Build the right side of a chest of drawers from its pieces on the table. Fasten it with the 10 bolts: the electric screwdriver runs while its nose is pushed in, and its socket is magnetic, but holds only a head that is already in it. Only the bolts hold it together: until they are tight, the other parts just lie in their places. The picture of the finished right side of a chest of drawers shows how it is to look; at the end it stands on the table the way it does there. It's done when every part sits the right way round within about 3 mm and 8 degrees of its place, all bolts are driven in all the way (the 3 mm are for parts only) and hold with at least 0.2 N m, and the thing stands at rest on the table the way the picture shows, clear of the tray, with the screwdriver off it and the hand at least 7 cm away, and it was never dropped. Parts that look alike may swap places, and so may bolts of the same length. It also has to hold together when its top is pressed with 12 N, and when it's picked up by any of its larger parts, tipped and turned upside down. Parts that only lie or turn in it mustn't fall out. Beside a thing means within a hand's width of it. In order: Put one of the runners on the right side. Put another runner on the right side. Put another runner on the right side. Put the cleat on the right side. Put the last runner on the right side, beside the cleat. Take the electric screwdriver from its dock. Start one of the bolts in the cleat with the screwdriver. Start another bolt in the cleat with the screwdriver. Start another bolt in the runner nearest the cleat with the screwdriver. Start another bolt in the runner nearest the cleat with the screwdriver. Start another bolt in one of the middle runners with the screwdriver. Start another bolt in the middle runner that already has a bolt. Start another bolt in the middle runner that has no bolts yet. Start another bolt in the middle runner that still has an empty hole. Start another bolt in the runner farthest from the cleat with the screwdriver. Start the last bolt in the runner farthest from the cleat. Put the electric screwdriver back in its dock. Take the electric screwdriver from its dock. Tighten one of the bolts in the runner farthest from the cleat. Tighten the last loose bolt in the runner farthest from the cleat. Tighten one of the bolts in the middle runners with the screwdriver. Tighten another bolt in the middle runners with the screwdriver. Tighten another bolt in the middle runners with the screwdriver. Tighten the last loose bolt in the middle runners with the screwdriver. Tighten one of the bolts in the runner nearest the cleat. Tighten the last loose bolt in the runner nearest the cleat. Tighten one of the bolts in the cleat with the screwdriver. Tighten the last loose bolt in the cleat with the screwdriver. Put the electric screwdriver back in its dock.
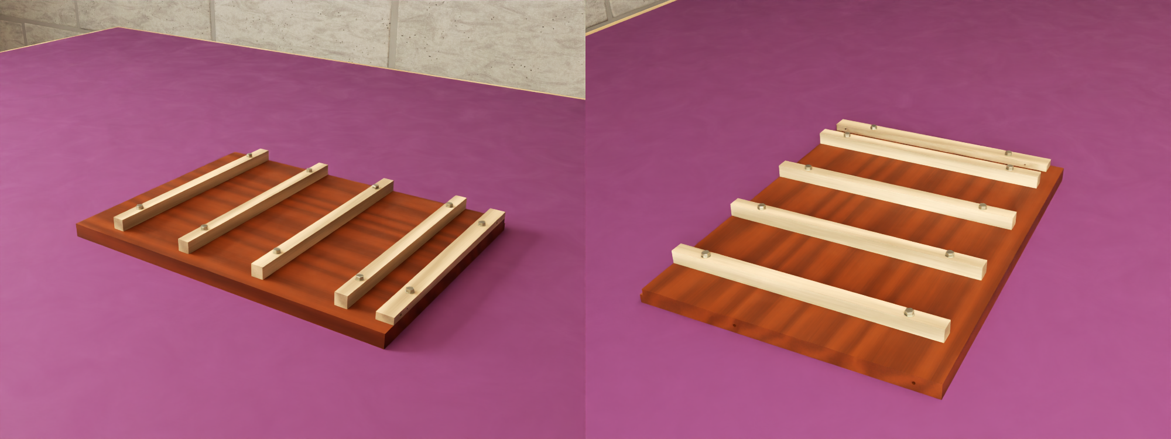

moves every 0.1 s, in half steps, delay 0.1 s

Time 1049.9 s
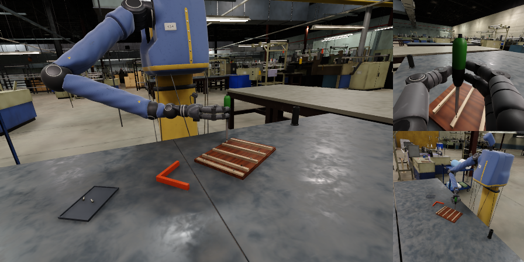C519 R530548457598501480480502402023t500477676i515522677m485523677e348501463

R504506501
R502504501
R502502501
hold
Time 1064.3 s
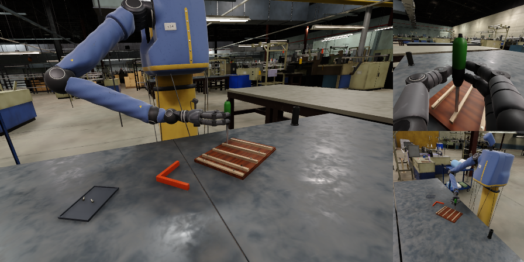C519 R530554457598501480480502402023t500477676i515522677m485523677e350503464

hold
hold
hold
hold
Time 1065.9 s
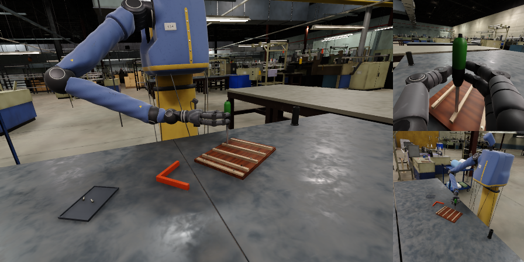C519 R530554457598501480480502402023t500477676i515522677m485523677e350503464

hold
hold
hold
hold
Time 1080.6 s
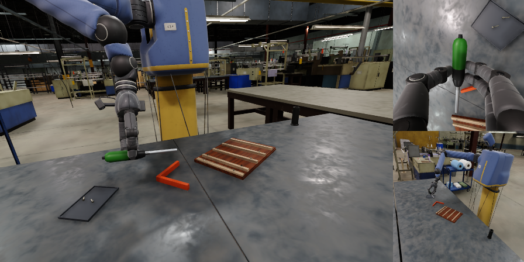C519 R448555368503590457446538575023t500477676i515522677m485523677e356417429

R461502456507442556500e556498474
R464496453510442555500e558502474
R464502459513442553500
R464510457514442554500e561522478
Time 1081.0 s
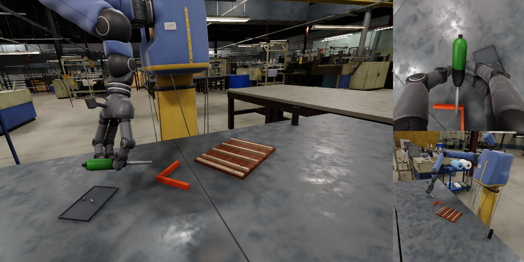C519 R439557359486591461411505544023t500477676i515522677m485523677e367417425

R461510450517444553500
R453530449524446551500e561544479
R449536441523450547500
R444552448521460537500e554550486
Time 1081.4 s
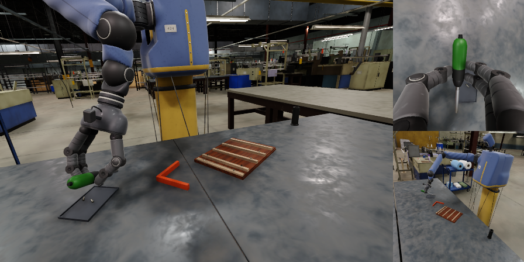C519 R430560348470589465404472509023t500477676i515522677m485523677e376420422

R451554453514470526500e534564493
R457550461509482516500e515568499
R466550475504490508500
R481544489
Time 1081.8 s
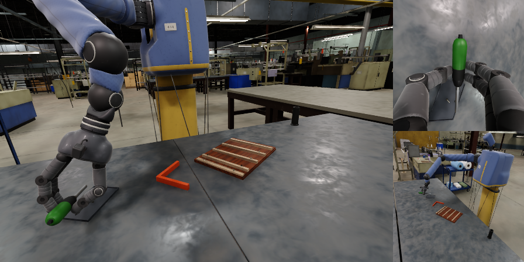C519 R419572338462587467411456487023t500477676i515522677m485523677e383430420

R490534498
R498526506
R500516506
R502504505
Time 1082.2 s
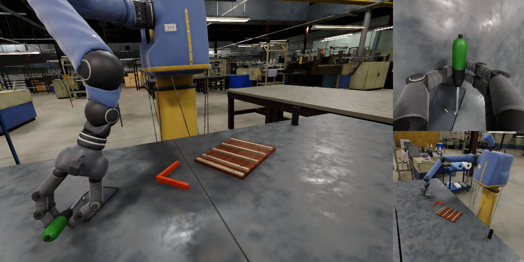C519 R417580337462586467411456487023t500477676i515522677m485523677e384437420

hold
hold
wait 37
R501496503
R501500503
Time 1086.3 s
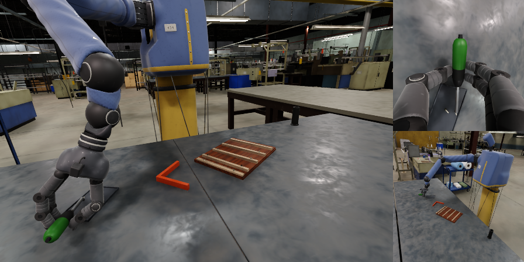C519 R417580337462586466411456487023t500477676i515522677m485523677e384437420

R502506505
R502506505
R501504504
hold
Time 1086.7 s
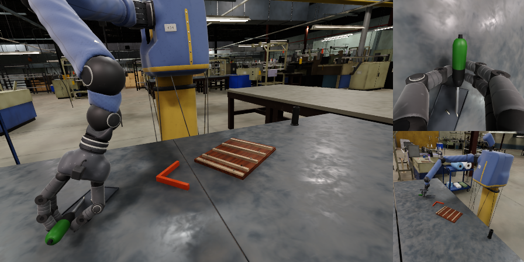C519 R417582338462586466411456487023t500477676i515522677m485523677e384438420

R501498504
hold
R501496503
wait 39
R501494504
R499494508
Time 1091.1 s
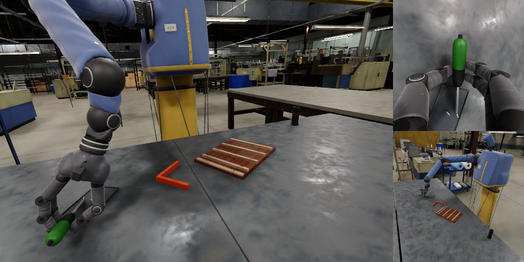C519 R417582338462586467411456487023t500477676i515522677m485523677e384438420

R497496509500502500500
R494496511500504500500
R491496512500506500500
R491494512499508502500
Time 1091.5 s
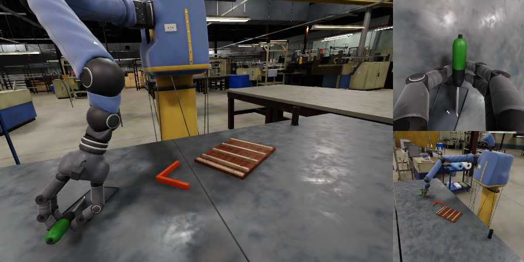C519 R415582339461586468411456489023t500477676i515522677m485523677e383438421

R493494512499508502500
R493494512500506500500
R493494514500506500500
R493494514500506500500
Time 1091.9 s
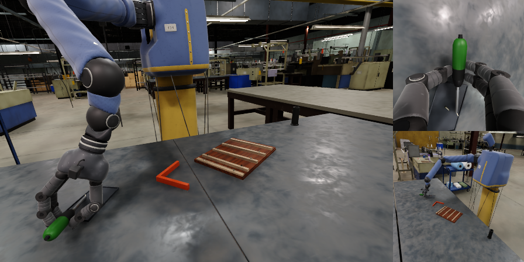C519 R414582341460586469411456493023t500477676i515522677m485523677e383439421

R496496516
R496496516502504501500
R498496516
R501494515
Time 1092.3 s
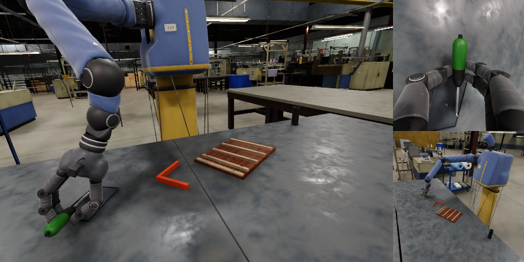C519 R413582344459586471410456495023t500477676i515522677m485523677e382439421

R503494516
R505494517
R503496516
R503496516
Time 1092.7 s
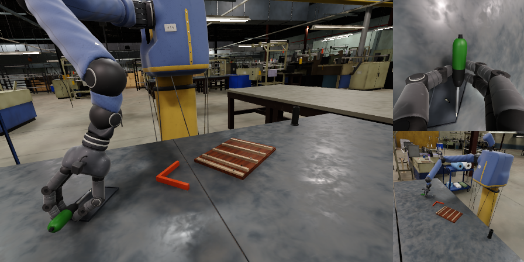C519 R413582347459586471411456496023t500477676i515522677m485523677e380439421

R503496516
R505496517
R503494514
R503494510
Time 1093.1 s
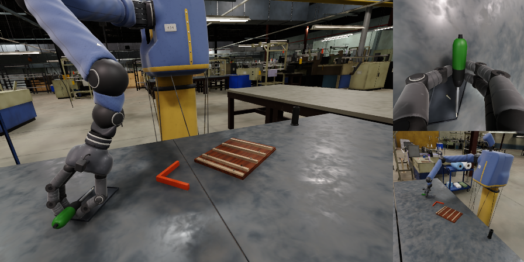C519 R413583350459586471411456495023t500477676i515522677m485523677e379438422

R502496507
hold
hold
hold
R501494503
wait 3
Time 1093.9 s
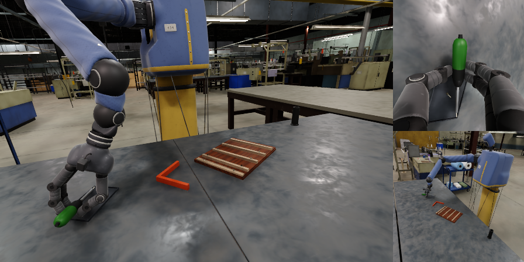C519 R413583351459586471411456495023t500477676i515522677m485523677e379438422

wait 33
R501494504
R502494507
hold
hold
hold
R501496504
hold
hold
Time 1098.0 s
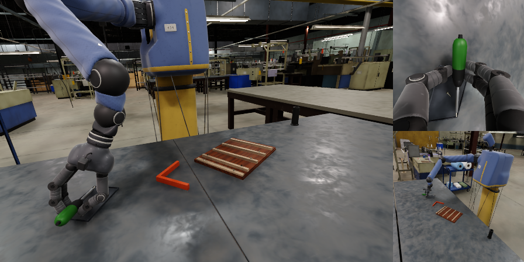C519 R413583351459586471411456495023t500477676i515522677m485523677e379438422

hold
hold
hold
hold
hold
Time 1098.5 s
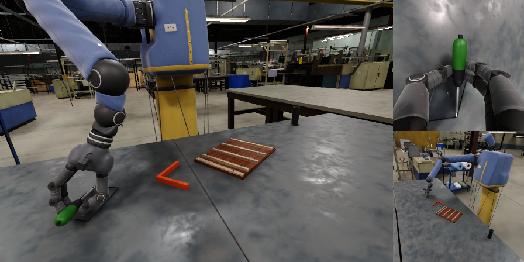C519 R413583351459586471411456495023t500477676i515522677m485523677e379438422

hold
hold
hold
hold
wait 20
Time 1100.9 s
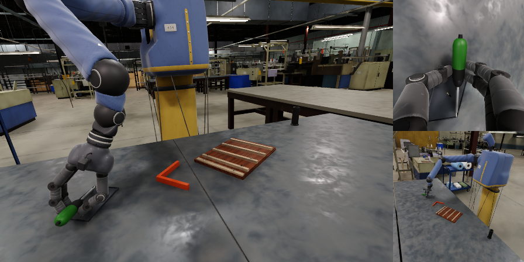C519 R413583351459586471411456495023t500477676i515522677m485523677e379438422

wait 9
R501494504
R502492505
hold
R501492504
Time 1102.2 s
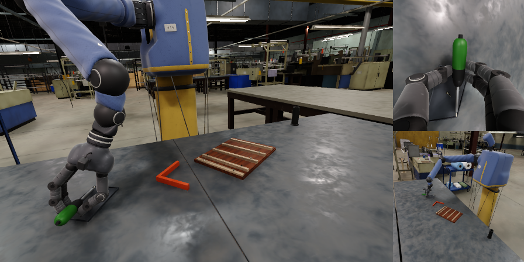C519 R413582351459586471411456495023t500477676i515522677m485523677e379438422

hold
hold
hold
hold
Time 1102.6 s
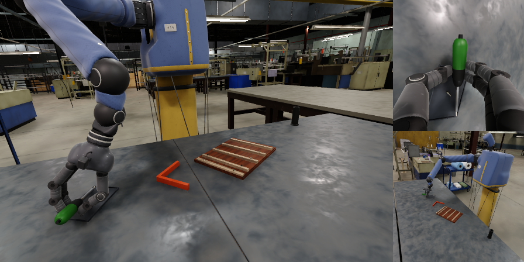C519 R413582351459586471410456496023t500477676i515522677m485522677e379438422

hold
hold
hold
hold
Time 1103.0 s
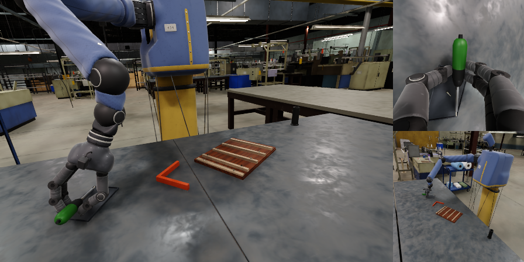C519 R413582351459586471410456496023t500477676i515522677m485522677e379438422

hold
hold
hold
hold
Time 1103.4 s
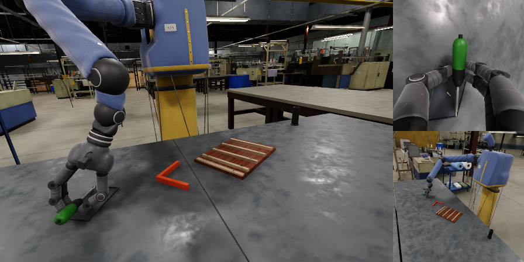C519 R413582351459586471410456496023t500477676i515522677m485522677e379438422

hold
hold
hold
hold
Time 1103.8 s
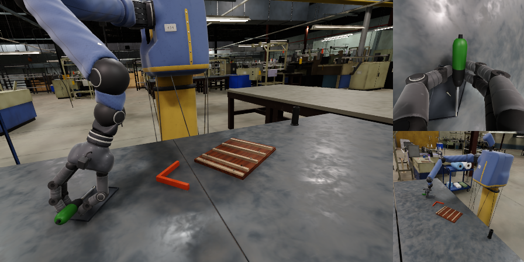C519 R413582351459586471410456496023t500477676i515522677m485522677e379438422

hold
hold
hold
hold
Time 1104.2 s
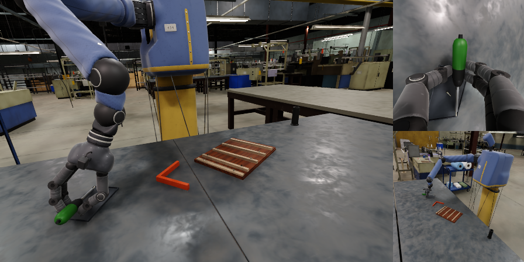C519 R413582351459586471410456496023t500477676i515522677m485522677e379438422

hold
hold
hold
hold
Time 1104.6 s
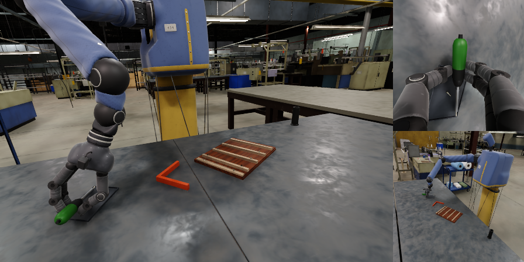C519 R413582351459586471410456496023t500477676i515522677m485522677e378438422

hold
hold
hold
hold
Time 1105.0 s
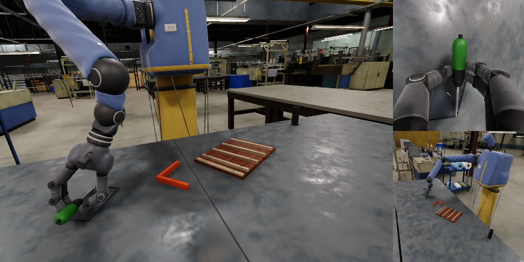C519 R413582351459586471410456496023t500477676i515522677m485522677e378438422

hold
hold
hold
hold
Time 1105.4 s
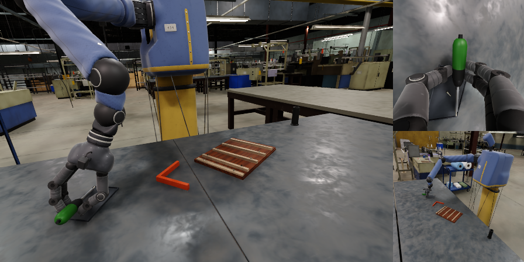C519 R413582351459586471411456495023t500477676i515522677m485523677e378438422

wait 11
R501494504
R501492504
hold
R502492505
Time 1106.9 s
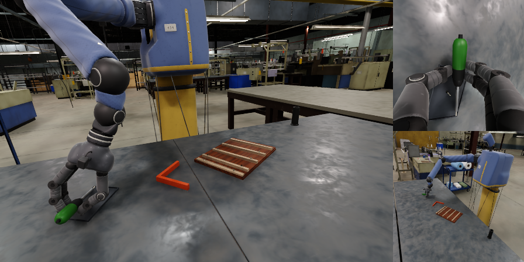C519 R413582352459586471410456495023t500477676i515522677m485523677e378438422

hold
hold
hold
hold
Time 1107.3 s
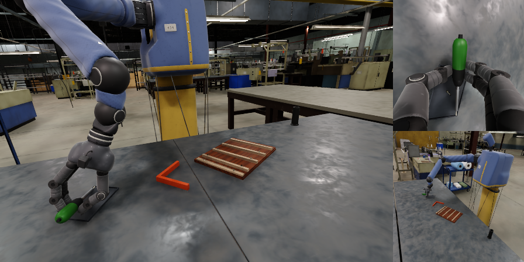C519 R413581352459586471411456495023t500477676i515522677m485523677e378438422

hold
hold
hold
Rt500524490
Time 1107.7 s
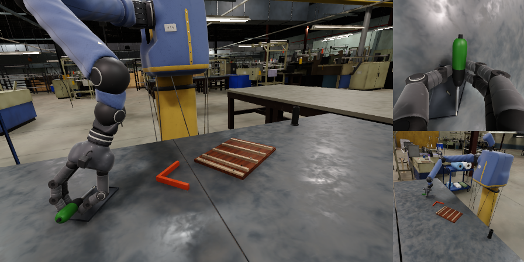C519 R413581352459586471411456495023t500477676i515522677m485523677e378438422

hold
hold
hold
hold
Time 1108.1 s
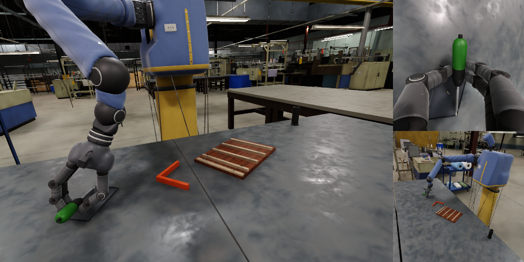C519 R413581352459586471411456495023t500477676i515522677m485523677e378438422

hold
hold
hold
hold
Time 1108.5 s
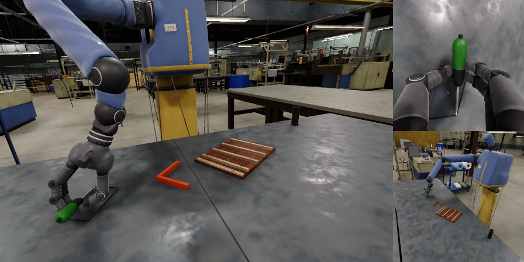C519 R413581352459586471411456495023t500477676i515522677m485523677e378438422

hold
hold
hold
hold
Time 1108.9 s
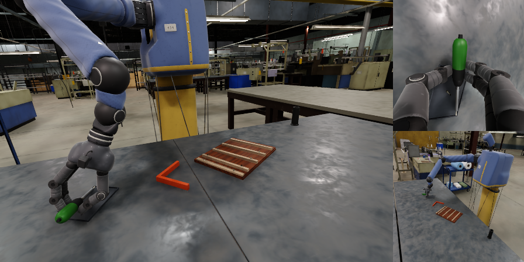C519 R413581352459586471411456495023t500477676i515522677m485523677e378438422

hold
hold
hold
hold
